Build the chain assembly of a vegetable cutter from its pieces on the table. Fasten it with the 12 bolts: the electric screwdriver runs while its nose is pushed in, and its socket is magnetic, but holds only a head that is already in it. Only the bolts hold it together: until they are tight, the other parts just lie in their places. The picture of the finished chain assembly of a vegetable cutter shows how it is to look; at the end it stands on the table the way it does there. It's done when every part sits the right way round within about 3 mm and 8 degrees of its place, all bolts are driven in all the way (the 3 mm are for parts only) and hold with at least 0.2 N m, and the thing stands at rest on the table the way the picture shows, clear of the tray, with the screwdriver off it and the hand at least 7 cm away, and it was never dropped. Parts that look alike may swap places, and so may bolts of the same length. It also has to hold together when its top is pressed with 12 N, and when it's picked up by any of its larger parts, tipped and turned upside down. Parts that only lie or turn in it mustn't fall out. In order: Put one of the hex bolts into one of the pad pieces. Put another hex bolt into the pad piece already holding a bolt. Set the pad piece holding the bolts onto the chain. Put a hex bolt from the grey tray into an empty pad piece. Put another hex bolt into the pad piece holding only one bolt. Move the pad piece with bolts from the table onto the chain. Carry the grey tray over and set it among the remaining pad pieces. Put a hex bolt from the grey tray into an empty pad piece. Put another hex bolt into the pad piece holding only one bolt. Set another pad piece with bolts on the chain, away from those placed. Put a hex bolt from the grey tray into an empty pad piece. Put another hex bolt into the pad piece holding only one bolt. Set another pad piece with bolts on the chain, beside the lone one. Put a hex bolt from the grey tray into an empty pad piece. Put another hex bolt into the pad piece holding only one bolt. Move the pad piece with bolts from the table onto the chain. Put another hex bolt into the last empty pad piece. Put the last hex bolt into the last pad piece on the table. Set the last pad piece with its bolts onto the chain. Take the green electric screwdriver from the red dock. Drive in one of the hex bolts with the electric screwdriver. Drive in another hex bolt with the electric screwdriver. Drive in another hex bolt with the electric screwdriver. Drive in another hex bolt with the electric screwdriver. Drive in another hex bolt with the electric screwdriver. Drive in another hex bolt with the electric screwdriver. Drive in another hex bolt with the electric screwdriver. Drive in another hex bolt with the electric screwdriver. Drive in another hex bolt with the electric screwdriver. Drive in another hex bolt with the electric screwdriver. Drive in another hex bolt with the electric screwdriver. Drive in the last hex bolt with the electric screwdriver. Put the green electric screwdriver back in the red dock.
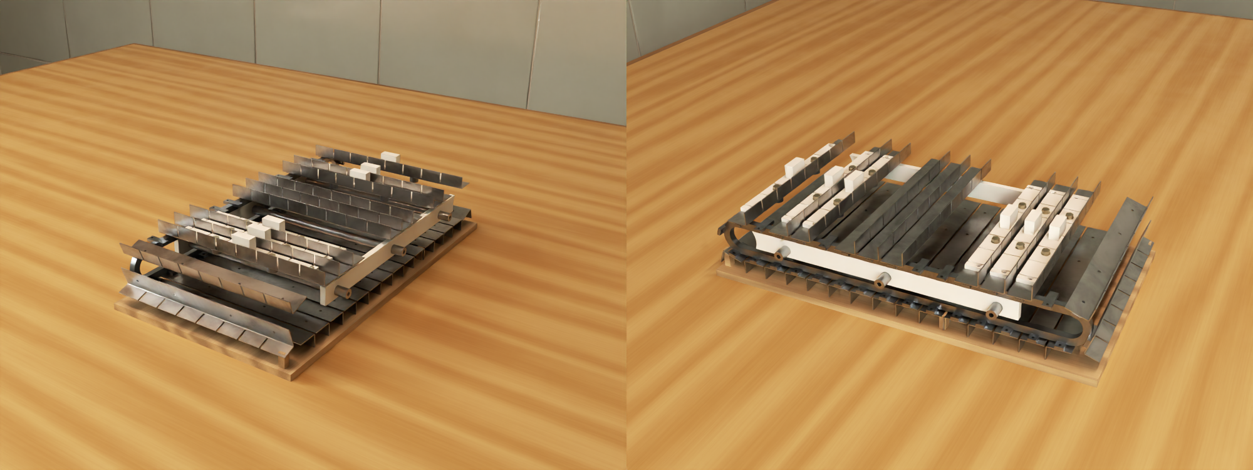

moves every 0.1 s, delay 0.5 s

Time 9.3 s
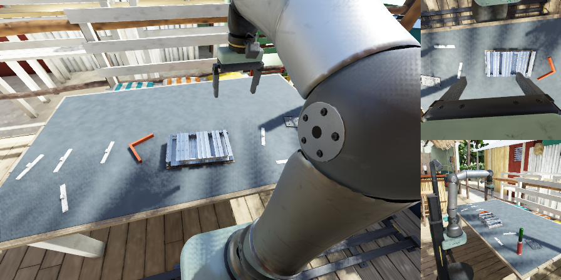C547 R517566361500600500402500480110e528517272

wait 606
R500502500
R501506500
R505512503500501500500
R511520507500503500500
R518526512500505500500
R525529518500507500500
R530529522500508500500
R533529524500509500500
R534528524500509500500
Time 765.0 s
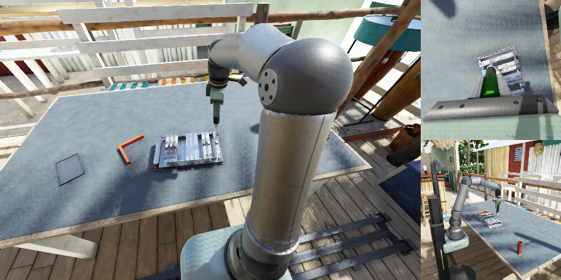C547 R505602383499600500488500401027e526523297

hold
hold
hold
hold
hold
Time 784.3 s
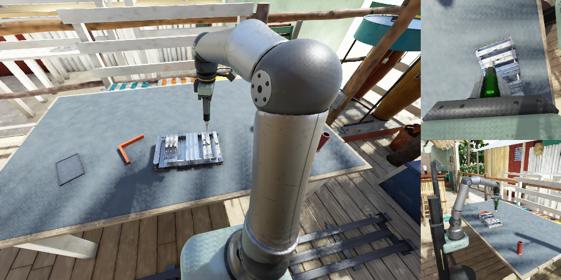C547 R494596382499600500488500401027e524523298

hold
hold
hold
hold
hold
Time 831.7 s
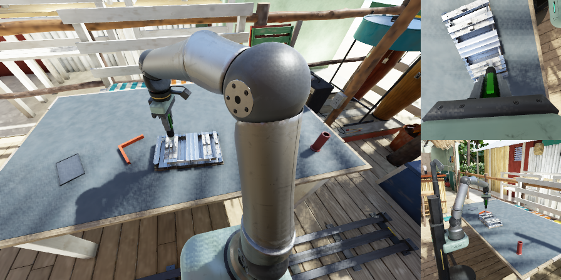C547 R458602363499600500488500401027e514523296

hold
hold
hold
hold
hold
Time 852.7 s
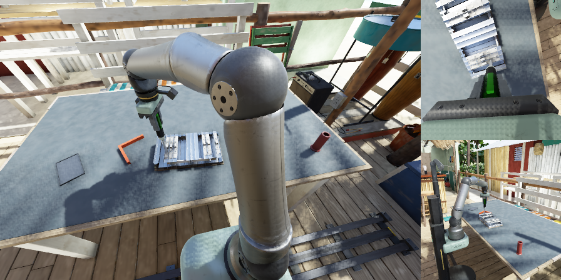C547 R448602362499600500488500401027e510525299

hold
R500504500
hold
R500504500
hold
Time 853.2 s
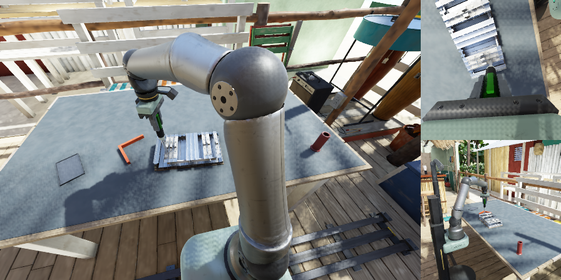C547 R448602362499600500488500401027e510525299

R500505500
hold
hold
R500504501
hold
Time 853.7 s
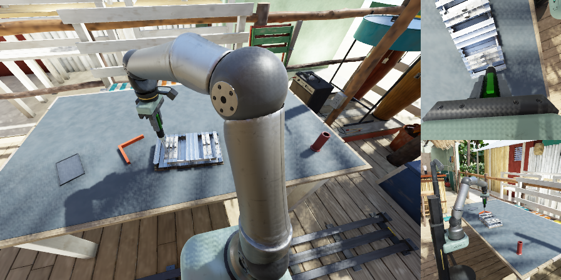C547 R448602362499600500488500401027e510525299

hold
hold
hold
hold
hold
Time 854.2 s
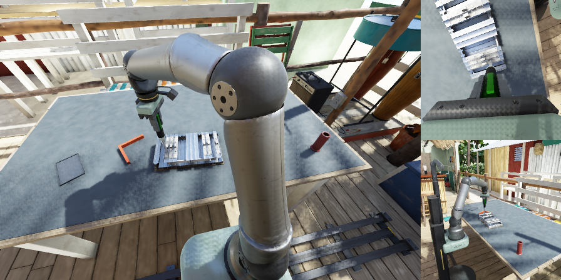C547 R448602362499600500488500401027e510525299

hold
hold
hold
hold
hold
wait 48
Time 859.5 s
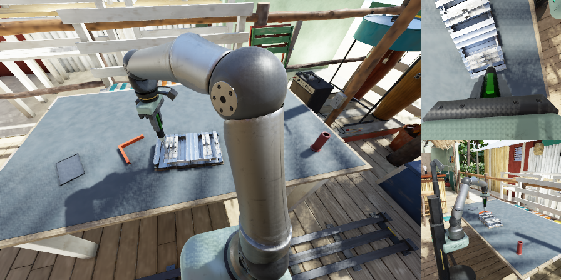C547 R448602362499600500488500401027e510525299

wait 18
R500503500
R500499500
R501494501
R500489502
R500484506
R498489515
R497496524
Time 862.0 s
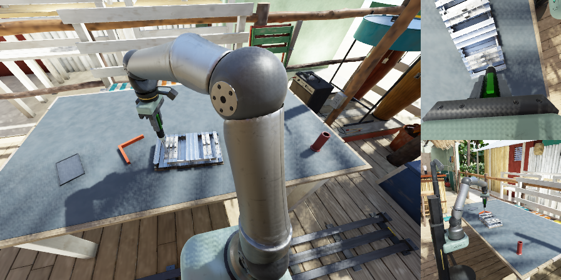C547 R448602362499600500488500401027e510525299

R496500528
R496501525
R497503517
R499504508
R500503502
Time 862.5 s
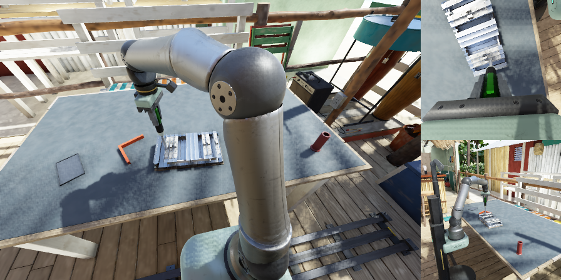C547 R447597365499600500488500401027e510526301

R501503500
R500502500
R500502500
R500503500
R500503500
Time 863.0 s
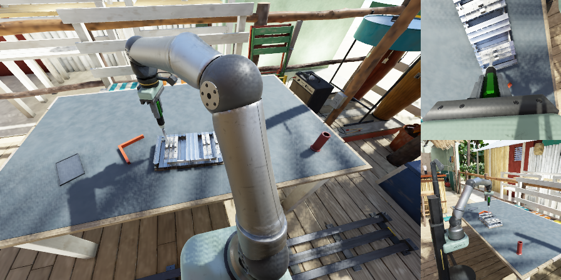C547 R446598376499600500488500401027e506531309

R500503500
R500503500
R500504500
R500505500
R500505500
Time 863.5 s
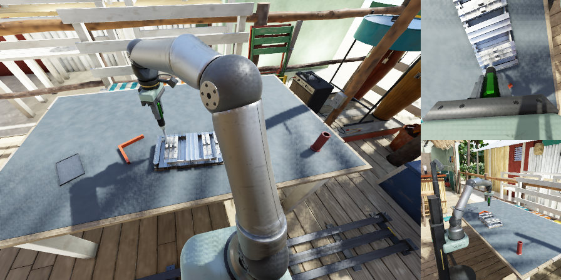C547 R446600376499600500488500401027e506531309

hold
R500504500
hold
R500504500
hold
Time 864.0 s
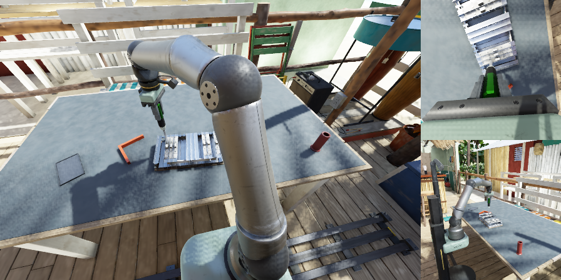C547 R446601376499600500488500401027e506531310

R500505500
hold
hold
hold
hold
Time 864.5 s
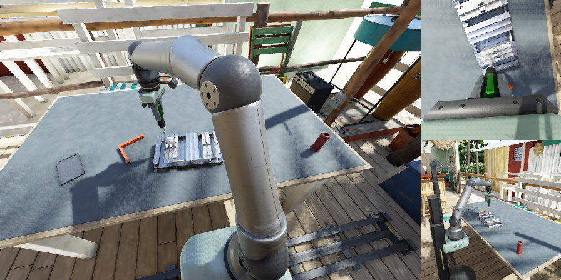C547 R446601376499600500488500401027e506531310

R500504501
hold
hold
R500505500
hold
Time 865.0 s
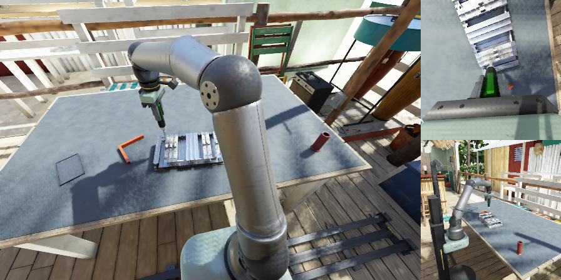C547 R446601376499600500488500401027e506531310

hold
hold
hold
hold
R500505500
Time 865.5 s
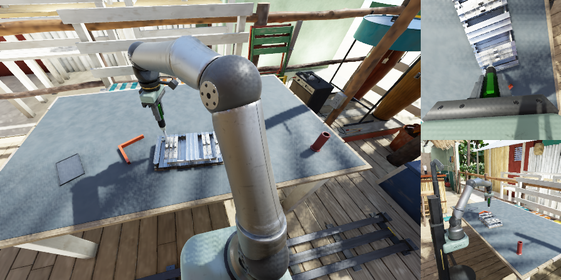C547 R446602376499600500488500401027e506531310

hold
hold
hold
hold
hold
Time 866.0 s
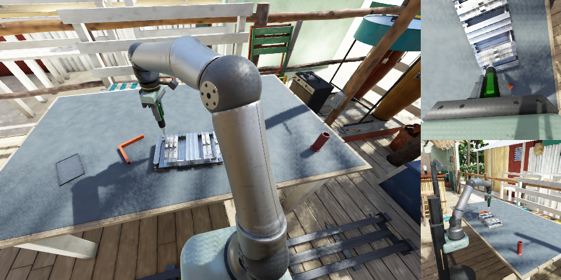C547 R446602376499600500488500401027e506531310

hold
hold
R500505500
hold
hold
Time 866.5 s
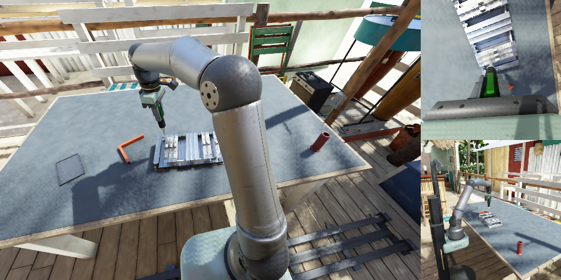C547 R446602376499600500488500401027e506531310

hold
hold
hold
hold
hold
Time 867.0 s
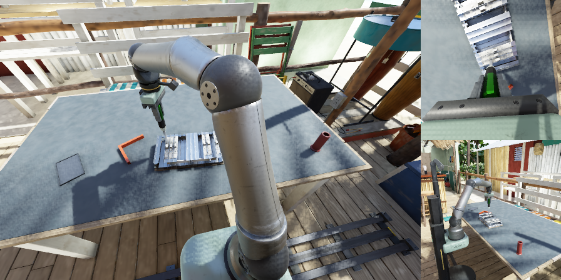C547 R446602376499600500489500401027e506531310

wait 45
R500503500
R500499500
R501493501
R502486500
R504479500
R509487500
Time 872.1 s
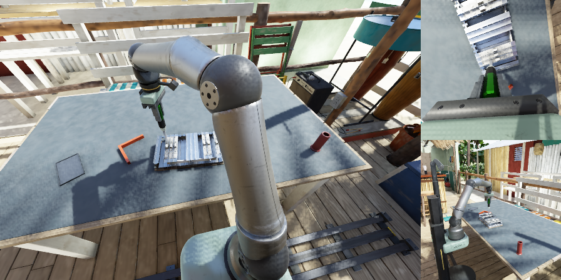C547 R446602376499600500488500401027e506531310

R513499502
R510506501
R504508500
R501506500
R501502500
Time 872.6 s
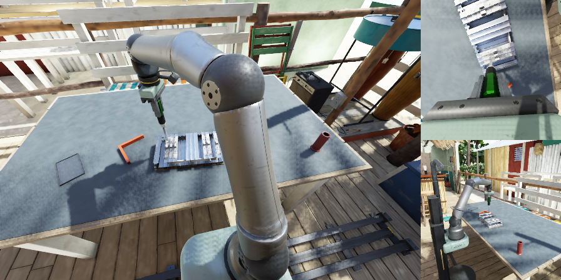C547 R447596376499600500488500401027e507531309

R500502500
R500502500
R500502500
R500502500
R500504500
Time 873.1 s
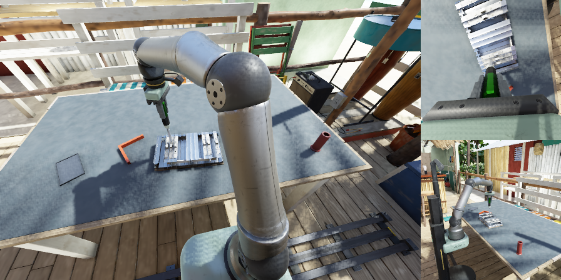C547 R451599377499600500488500401027e509530308

R500505500
R500506501
R500506501
hold
R500504501
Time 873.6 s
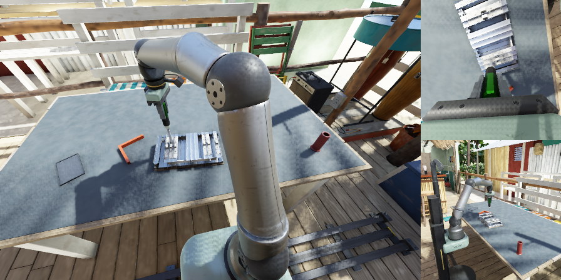C547 R451600377499600500488500401027e509530308

hold
R500504501
hold
R500504500
hold
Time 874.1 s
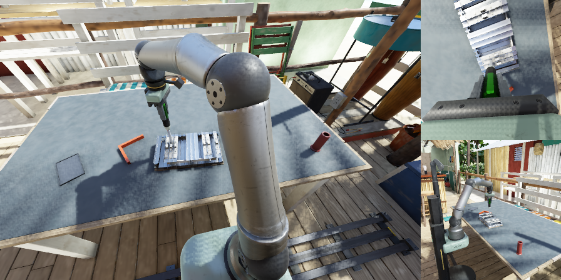C547 R451601377499600500488500401027e508530308

hold
R500504501
hold
hold
R500504500
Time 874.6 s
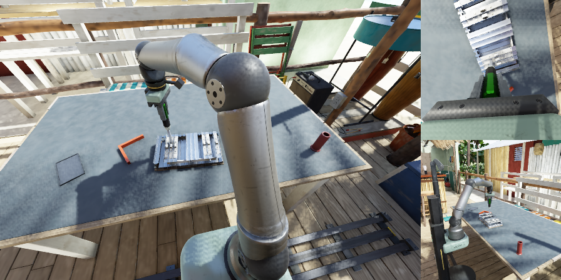C547 R451601377499600500488500401027e508530308

hold
R500504500
hold
hold
hold
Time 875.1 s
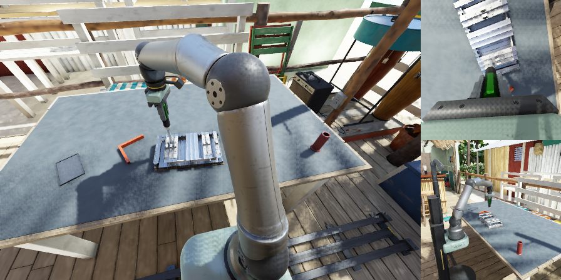C547 R451602377499600500488500401027e508530308

R500505500
hold
R499504501
hold
R500504500
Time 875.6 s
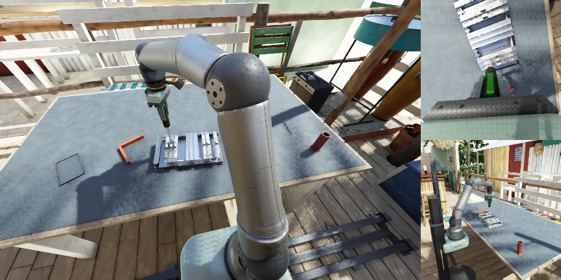C547 R451602377499600500488500401027e508530308

hold
R500504500
hold
hold
R500504500
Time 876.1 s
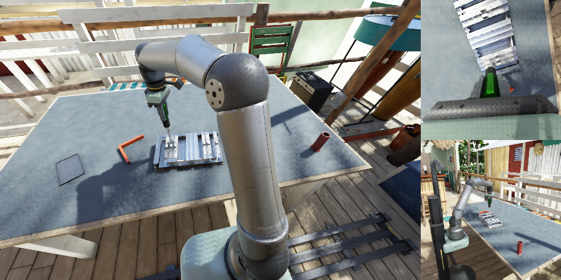C547 R451602377499600500488500401027e508530308

hold
hold
hold
hold
hold
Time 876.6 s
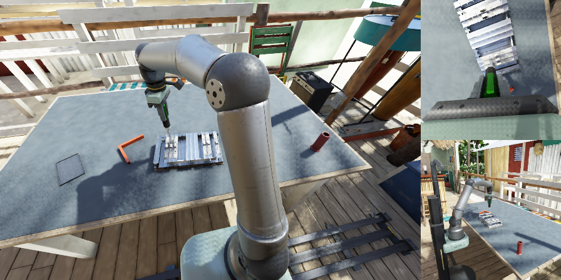C547 R451602377499600500488500401027e508530308

hold
hold
hold
hold
hold
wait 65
